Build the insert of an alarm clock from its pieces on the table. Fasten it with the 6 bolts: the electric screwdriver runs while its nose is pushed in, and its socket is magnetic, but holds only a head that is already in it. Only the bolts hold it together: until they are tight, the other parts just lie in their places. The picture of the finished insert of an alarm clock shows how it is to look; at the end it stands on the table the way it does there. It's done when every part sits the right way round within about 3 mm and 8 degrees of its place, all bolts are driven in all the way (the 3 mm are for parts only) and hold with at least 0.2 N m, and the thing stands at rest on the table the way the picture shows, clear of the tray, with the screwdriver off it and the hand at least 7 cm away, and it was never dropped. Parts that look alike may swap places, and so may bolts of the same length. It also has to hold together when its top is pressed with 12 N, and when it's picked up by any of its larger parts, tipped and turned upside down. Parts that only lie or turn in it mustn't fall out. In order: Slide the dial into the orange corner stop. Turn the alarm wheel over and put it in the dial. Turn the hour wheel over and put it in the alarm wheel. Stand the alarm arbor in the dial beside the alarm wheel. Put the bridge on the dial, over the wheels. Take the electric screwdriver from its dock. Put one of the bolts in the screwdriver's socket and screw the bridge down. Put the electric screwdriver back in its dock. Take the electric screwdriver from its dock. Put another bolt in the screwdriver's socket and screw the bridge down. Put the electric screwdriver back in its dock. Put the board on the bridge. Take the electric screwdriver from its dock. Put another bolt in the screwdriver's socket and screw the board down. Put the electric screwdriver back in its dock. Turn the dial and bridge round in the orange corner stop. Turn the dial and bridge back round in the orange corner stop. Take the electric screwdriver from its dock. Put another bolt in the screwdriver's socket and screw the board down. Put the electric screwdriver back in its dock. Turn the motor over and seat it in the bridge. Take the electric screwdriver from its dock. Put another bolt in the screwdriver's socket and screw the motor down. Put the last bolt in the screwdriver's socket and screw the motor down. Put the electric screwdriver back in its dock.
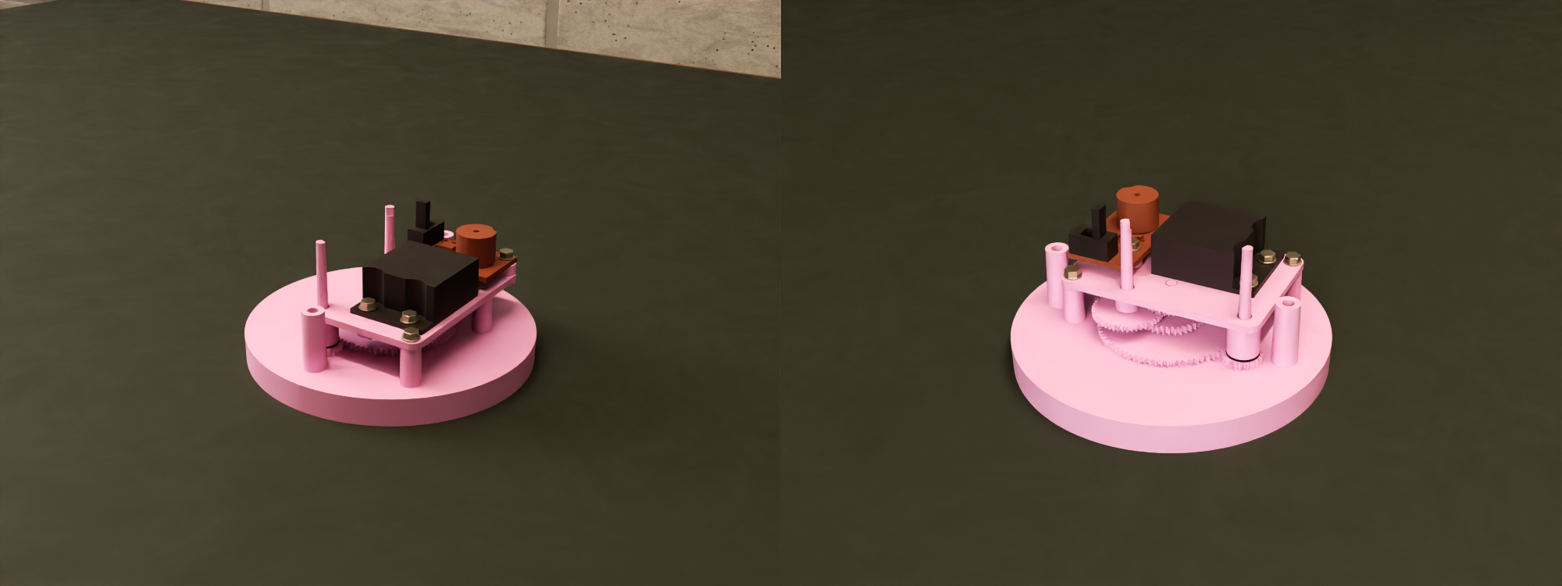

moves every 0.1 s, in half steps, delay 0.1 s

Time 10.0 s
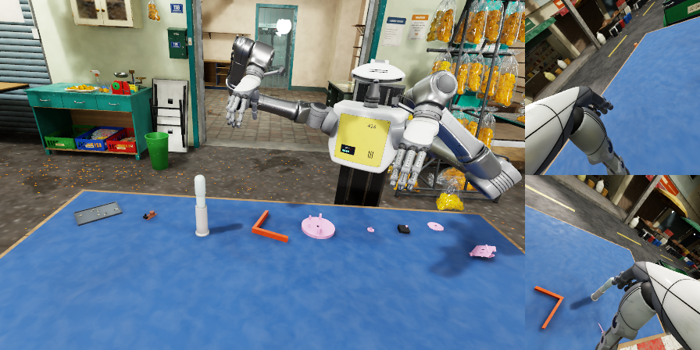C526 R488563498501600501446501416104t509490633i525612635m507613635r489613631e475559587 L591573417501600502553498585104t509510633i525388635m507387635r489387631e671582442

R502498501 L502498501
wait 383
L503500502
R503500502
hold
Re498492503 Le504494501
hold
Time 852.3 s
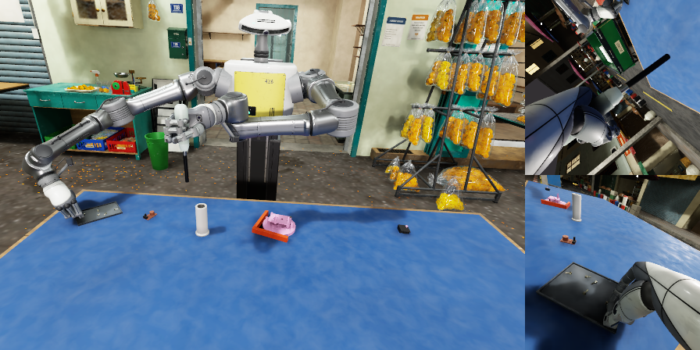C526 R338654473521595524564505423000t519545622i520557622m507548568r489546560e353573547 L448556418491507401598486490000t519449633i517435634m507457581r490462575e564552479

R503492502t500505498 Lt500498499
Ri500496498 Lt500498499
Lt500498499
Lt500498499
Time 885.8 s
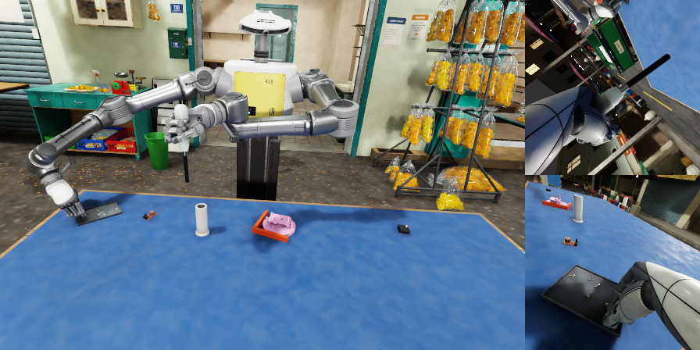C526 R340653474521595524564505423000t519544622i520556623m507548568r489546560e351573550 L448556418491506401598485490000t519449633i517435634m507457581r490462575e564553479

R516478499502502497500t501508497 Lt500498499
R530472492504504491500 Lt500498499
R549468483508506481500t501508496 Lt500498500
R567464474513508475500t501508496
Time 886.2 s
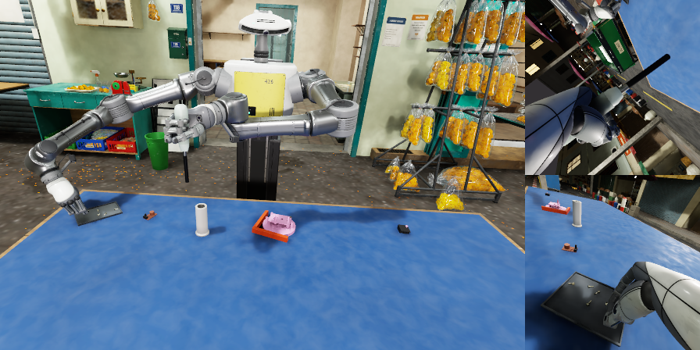C526 R343649473525594525563504422000t519545622i520556623m507548568r489546560e351571551 L448556418491506401598485490000t519449633i517435634m507457581r490462575e564553479

R579464470515510469500t501508496 Lt500498499
R587464470516512467500t501508496 Lt500498499
R587464473516512467500t501508496e515512471 Lt500498499
R588466471516510467500t501508496 Lt500498499
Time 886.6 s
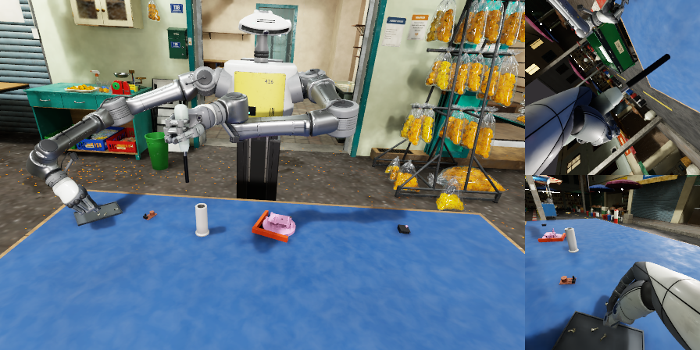C526 R360642467546583532557500418000t519545622i520556623m507548568r489546560e353573546 L448556418491506401598485490000t519449633i517435634m507457581r490462575e564553479

R588468469514512466500t501508496 Lt500498499
R589470467515512464500t501508496 Lt500498499
R589470467517512465500t501508496
R589468467516512467500t501508496e520522475 Lt500498500
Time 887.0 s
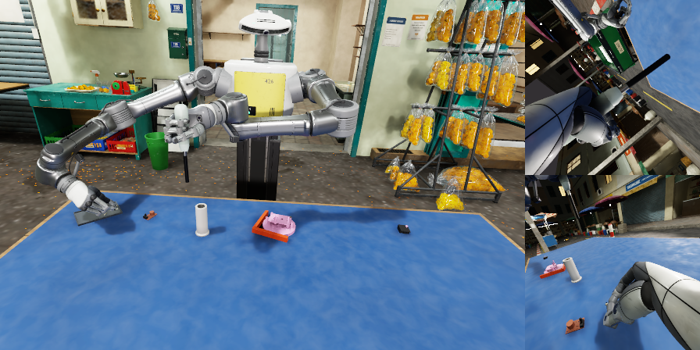C526 R380635460568564536550496413000t519545622i520556623m507548568r489546560e356577542 L448556418491506401598485490000t519449633i517435634m507457581r490462575e564553479

R586468468513512468500t501508496
R585470469514512466500t501508496 Lt500498499
R586472472516512467500t501508496 Lt500498499
R588474471516512467500t501508496e532548489 Lt500498499
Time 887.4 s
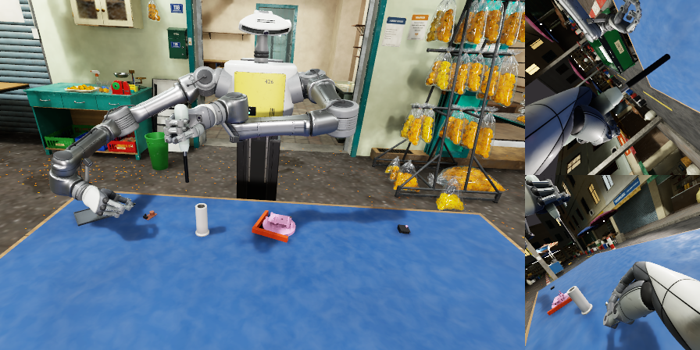C526 R399628453584541536542495409000t519545622i520556623m507548568r489546560e360582538 L448556418491506401598485490000t519449633i517435634m507457581r490462575e564553479

R592474467514512466500t501508496e541560490 Lt500498499
R593472465516512467500t501508496e545560488 Lt500498499
R593472465516512467500t501508496e548558490 Lt500498499
R591470464516514467500t501508496e553558491 Lt500498500
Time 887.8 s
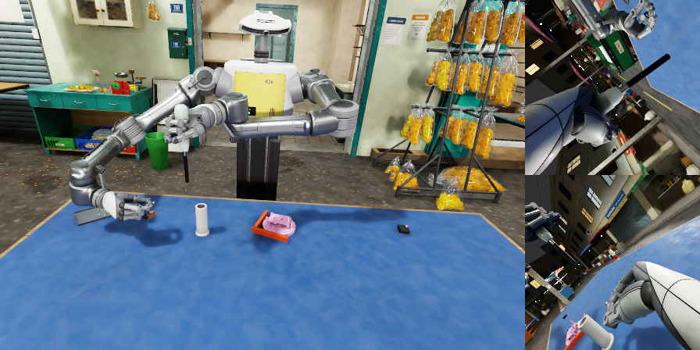C526 R419622445593515533533498406000t519545622i520556623m507548568r489546560e367593537 L448556418491506401598485490000t519449633i517435634m507457581r490462575e564553479

R591470464516514467500t501508496
R588472469515512469500t501508496e557554491 Lt500498499
R582474474512512472500t501508496 Lt500498499
R564480481510510478500t501508496 Lt500498499
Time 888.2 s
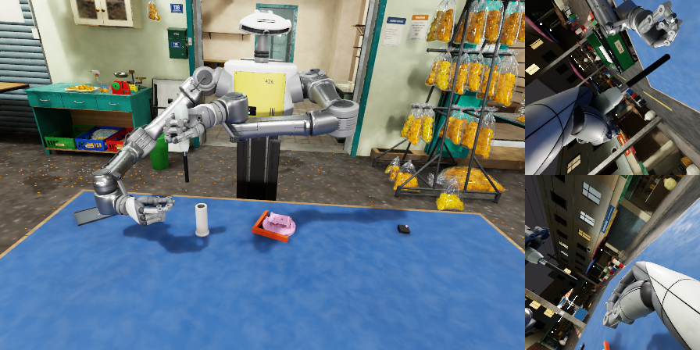C526 R438615437596488525525502403000t519545622i520556623m507548568r489546560e378604535 L448556418491506401598485490000t519449633i517435634m507457581r490462575e564553479

R541484490506506485500t501508496 Lt500498499
R521492498503504492500t501508496 Lt500498499
Rt501508496 Lt500498499
Rt501508496 Lt500498500
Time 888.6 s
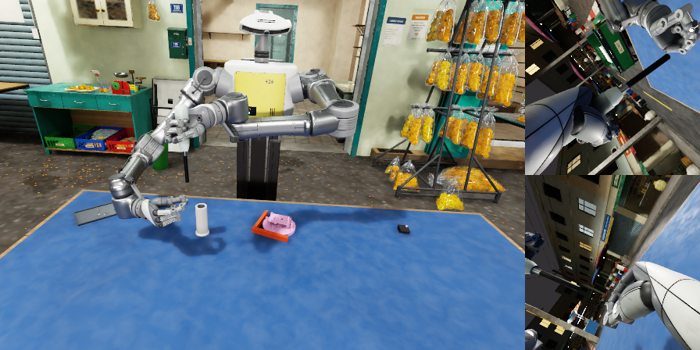C526 R448611433595475519521504402000t519545622i520556623m507548568r489546560e384609535 L448556418491506401598485490000t519449633i517435634m507457581r490462575e564553479

Rt501508496
Rt501508496 Lt500498499
Rt501508496 Lt500498499
Rt501508496 Lt500498499
Rt501508496 Lt500498499
Rt501508496 Lt500498499
Rt501508496 Lt500498499
Rt501508496 Lt500498500
Rt501508496
Rt501508496 Lt500498499
Rt501508496 Lt500498499
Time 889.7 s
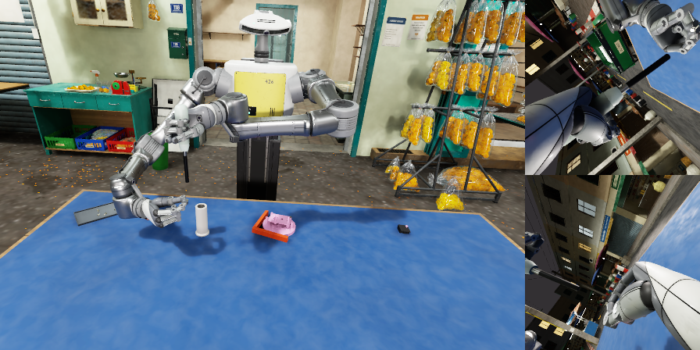C526 R448611433595475519521504402000t519545622i520556623m507548568r489546560e384609535 L448556418491506401598485490000t519449633i517435634m507457581r490462575e564553479

Rt501508496 Lt500498499
Rt501508496 Lt500498499
Rt501508496 Lt500498499
Rt501508496 Lt500498499
Rt501508496
Rt501508496 Lt500498500
Rt501508496
Rt501508496 Lt500498499
Rt501508496 Lt500498499
Rt501508496 Lt500498499
Rt501508496 Lt500498499
Rt501508496 Lt500498499
Rt501508496 Lt500498499
Rt501508496 Lt500498500
Rt501508496
Rt501508496 Lt500498499
Rt501508496 Lt500498499
Rt501508496 Lt500498499
Rt501508496 Lt500498499
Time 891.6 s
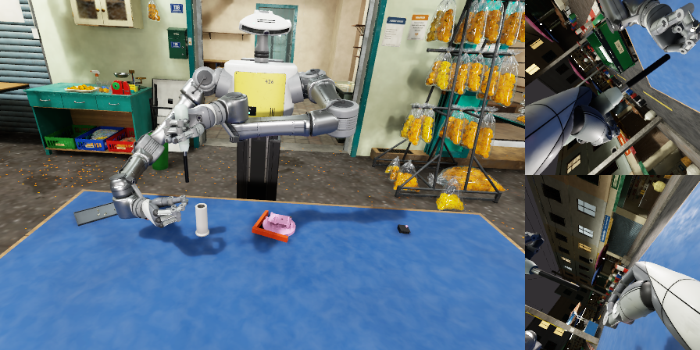C526 R448611433595475519521504402000t519545622i520556623m507548568r489546560e384609535 L448556418491506401598485490000t519449633i517435634m507457581r490462575e564553479

Rt501508496 Lt500498499
Rt501508497 Lt500498499
Rt501508497 Lt500498500
Rt501508496
Rt501508496i502493496 Lt500498499
Rt501508496 Lt500498499
